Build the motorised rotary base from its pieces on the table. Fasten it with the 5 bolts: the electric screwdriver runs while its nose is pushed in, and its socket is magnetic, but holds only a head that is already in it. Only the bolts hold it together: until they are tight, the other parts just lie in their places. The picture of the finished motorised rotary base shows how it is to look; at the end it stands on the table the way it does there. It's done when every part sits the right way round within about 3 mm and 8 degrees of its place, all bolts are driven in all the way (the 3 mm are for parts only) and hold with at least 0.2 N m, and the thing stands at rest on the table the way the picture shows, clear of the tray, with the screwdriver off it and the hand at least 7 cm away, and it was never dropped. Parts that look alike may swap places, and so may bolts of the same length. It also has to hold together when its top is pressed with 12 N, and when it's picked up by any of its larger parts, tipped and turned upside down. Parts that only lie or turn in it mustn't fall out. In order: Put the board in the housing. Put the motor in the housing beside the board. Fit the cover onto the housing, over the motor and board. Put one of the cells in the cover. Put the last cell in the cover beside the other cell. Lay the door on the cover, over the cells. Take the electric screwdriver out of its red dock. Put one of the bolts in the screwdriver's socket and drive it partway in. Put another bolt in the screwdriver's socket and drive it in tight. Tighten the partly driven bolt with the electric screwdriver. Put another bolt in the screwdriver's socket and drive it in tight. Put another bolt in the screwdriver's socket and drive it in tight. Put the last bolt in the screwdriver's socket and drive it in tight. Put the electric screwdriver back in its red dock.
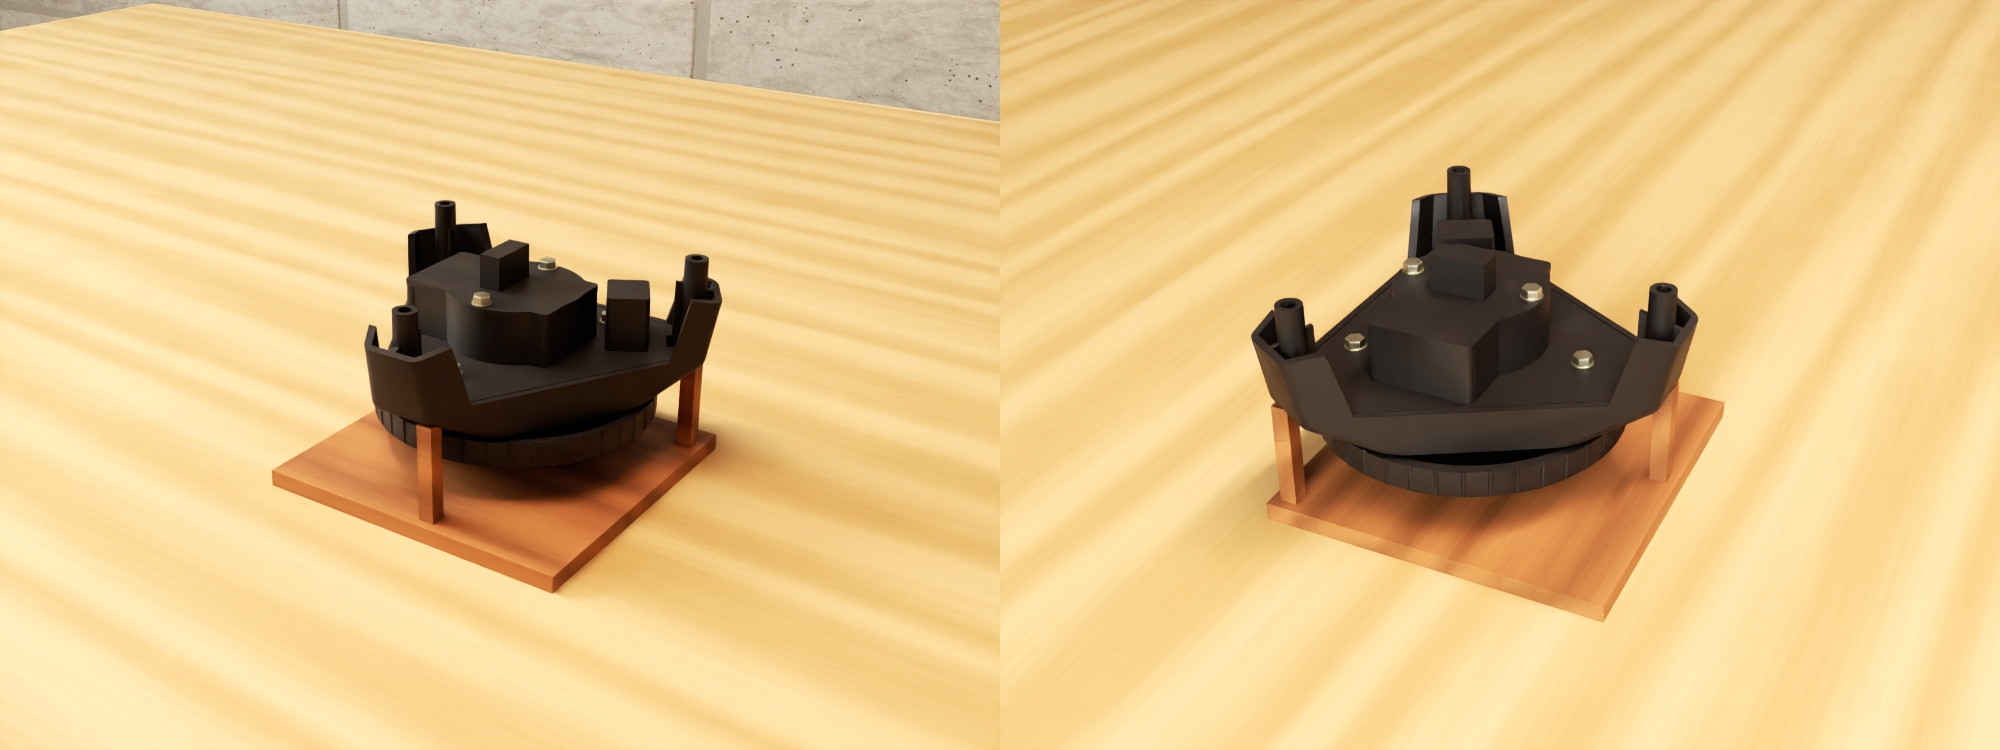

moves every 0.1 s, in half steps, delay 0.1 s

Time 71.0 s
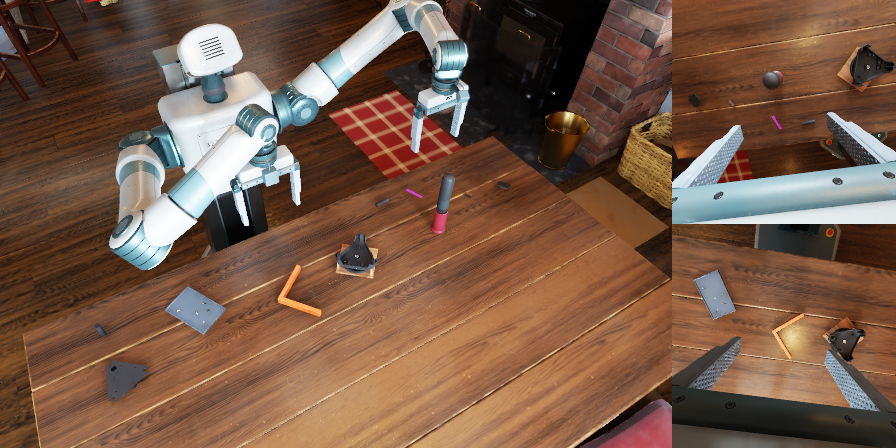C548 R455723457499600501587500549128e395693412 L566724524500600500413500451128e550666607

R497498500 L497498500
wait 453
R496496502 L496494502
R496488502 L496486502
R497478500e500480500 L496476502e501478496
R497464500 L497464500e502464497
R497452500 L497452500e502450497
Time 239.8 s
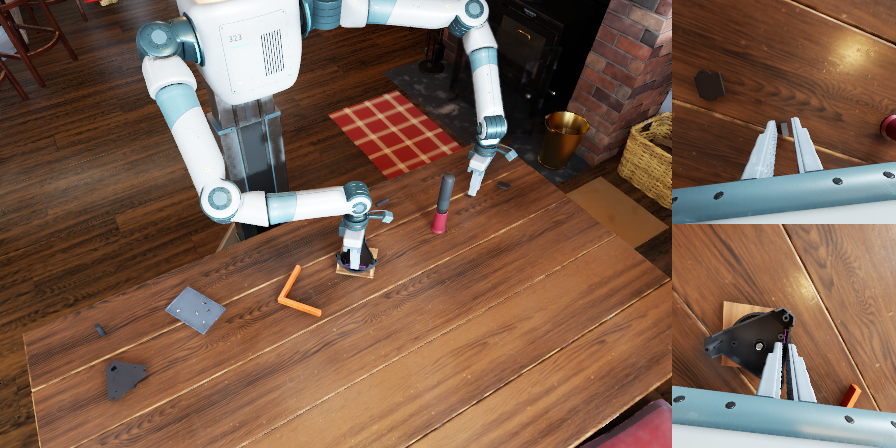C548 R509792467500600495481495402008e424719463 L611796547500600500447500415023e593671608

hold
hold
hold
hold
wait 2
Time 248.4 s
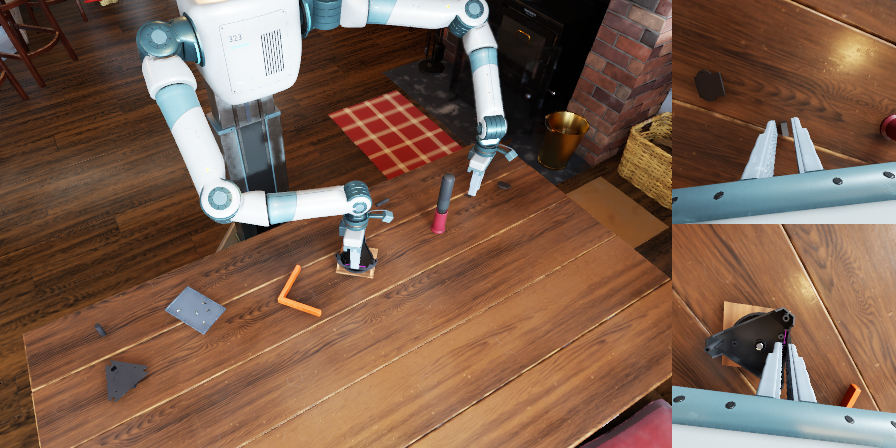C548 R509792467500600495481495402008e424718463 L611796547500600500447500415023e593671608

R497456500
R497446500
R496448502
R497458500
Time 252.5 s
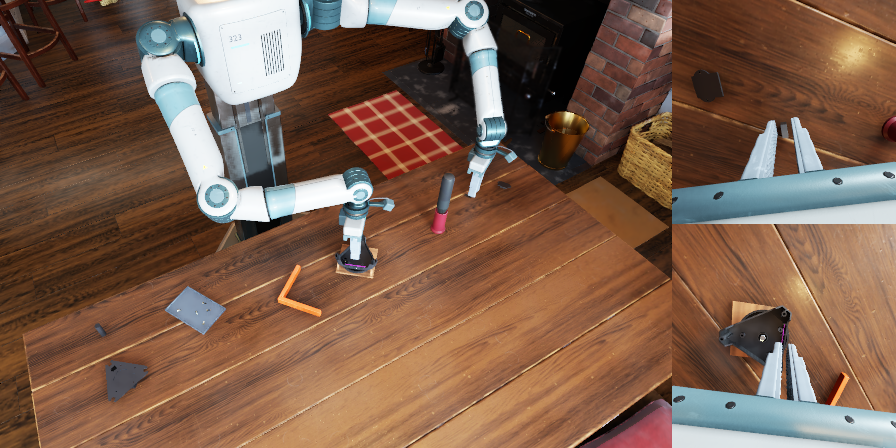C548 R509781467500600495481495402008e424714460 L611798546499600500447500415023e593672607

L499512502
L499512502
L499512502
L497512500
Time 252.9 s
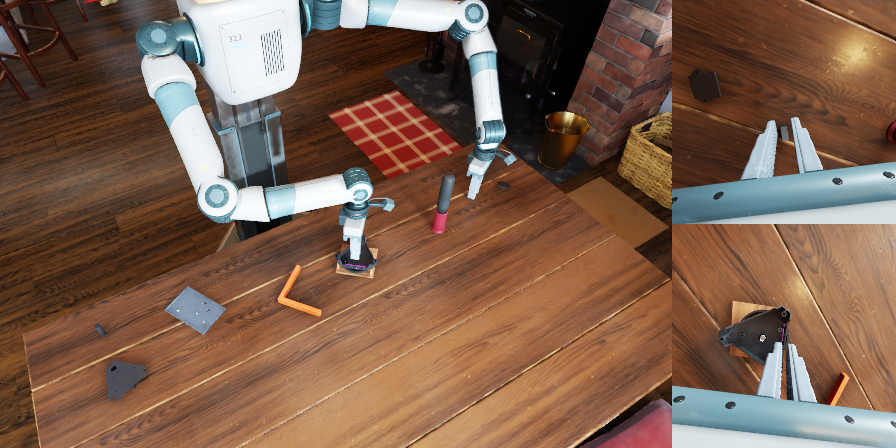C548 R509781467500600495481495402008e424714460 L612800547500600500448500415023e593674606

L497510500
L497510500
L497506500
L497504500
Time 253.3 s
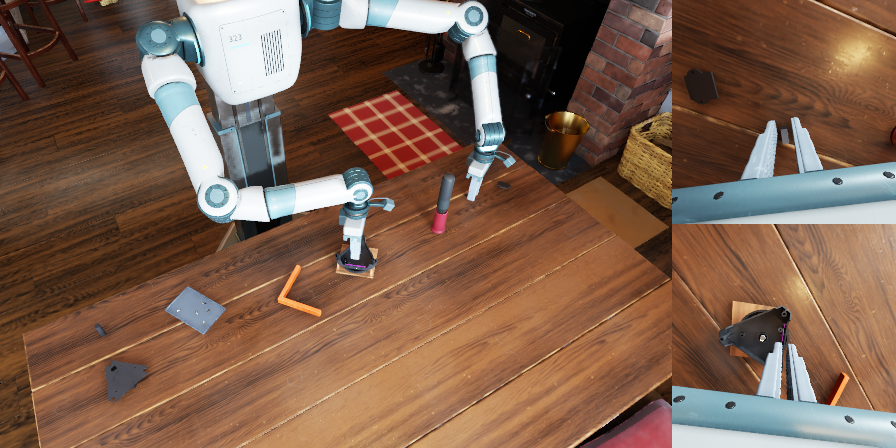C548 R509781467500600495481495402008e424714460 L612802547500600500448500415023e593675605

L497502500
hold
hold
hold
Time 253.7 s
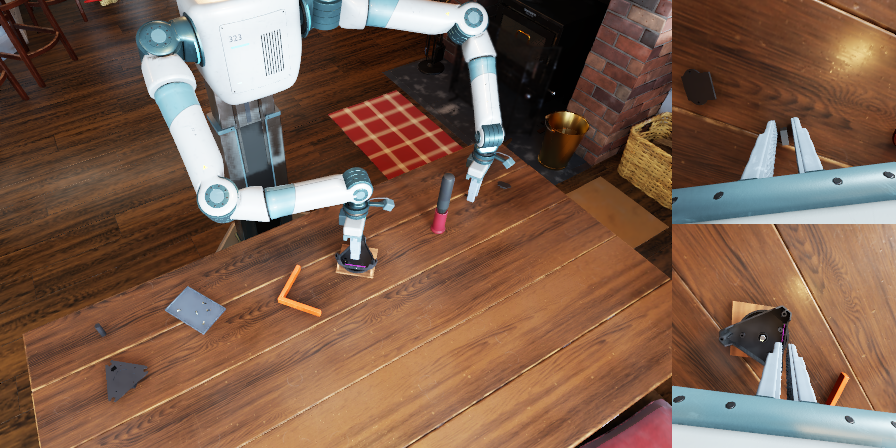C548 R509781467500600495481495402008e424714460 L612803546500600500448500415023e593676604

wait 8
L497496500498500499477
hold
hold
hold
hold
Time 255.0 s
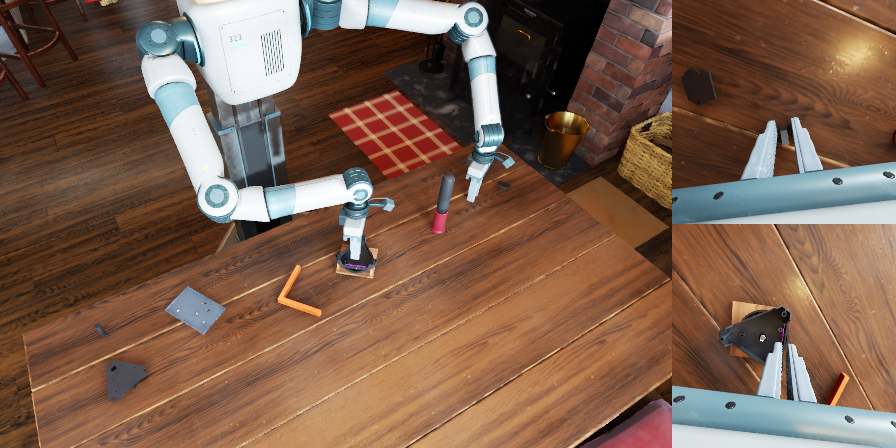C548 R509781467500600495481495402008e424714460 L612803547500600500448500415023e593675605

hold
hold
hold
hold
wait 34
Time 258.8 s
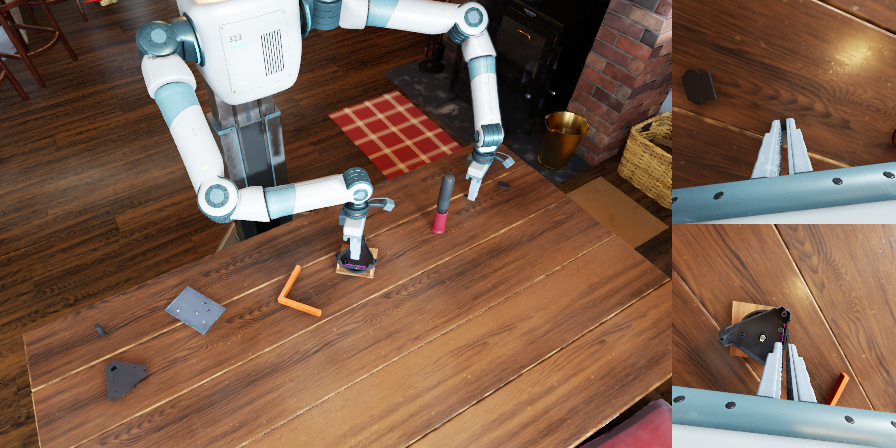C548 R509781467500600495481495402008e424714460 L612803546500600500448500415009e593675605

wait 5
R500496503501502498514 L497496500
R503490507503504492500 L497492500
R509482514510510483500 L496482499500498500500
R519472526521518471500 L493466500
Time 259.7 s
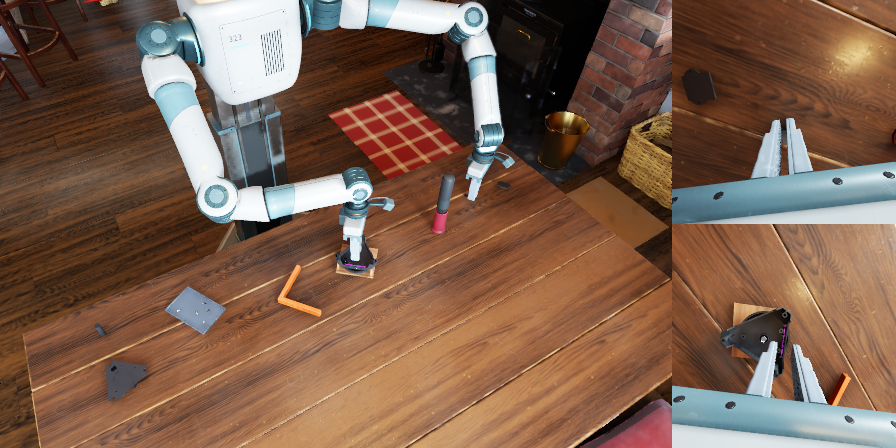C548 R509780468502600496480496402022e424714460 L612803546500600500448500415009e593675605

R529460535532526459500 L486446495499496502500
R537448544542532449500 L478428486496490502500
R543438550550536445500 L466412478494484505500e502462528
R545434550555536444500e426568528 L453398469493480507500
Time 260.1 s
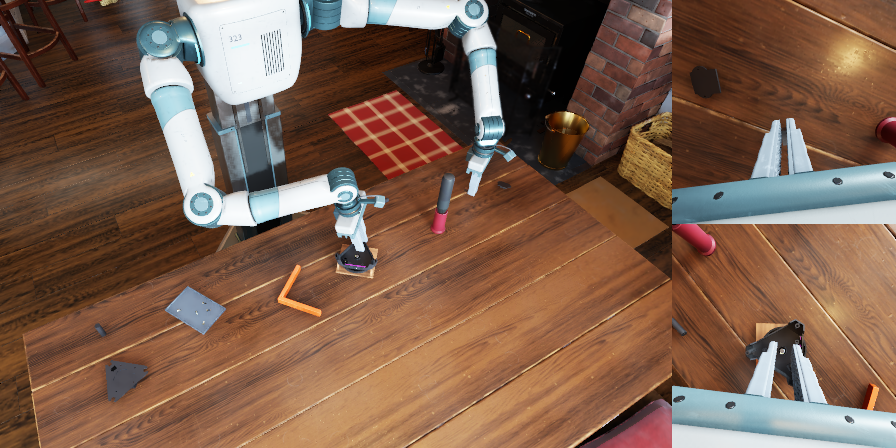C548 R515774474525596511468519407022e415719459 L610795545500600498451498413009e593672608

R545432550558536446500 L446390466491476509500e500458534
R544430551563534447500 L442386461489474509500
R545430550563530449500 L442386461489474509500
R544438549563526454500 L441388462490474510500
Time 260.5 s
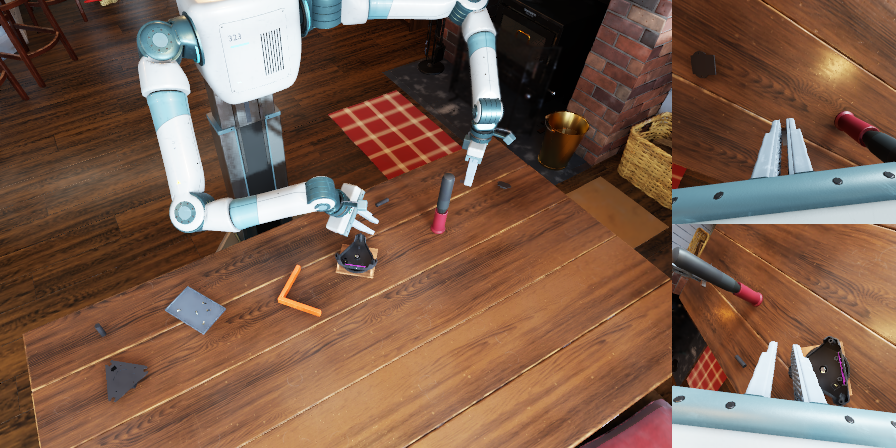C548 R523763482555577532462557427022e403729465 L601777539496600493463492407009e593665615

R543454543551520463500 L440388460489474512500
R542476535536514474500 L440386460491474513500
R538494530522508484500 L440386457491474513500e498472513
R530506524e521522525 L439384458491474513500
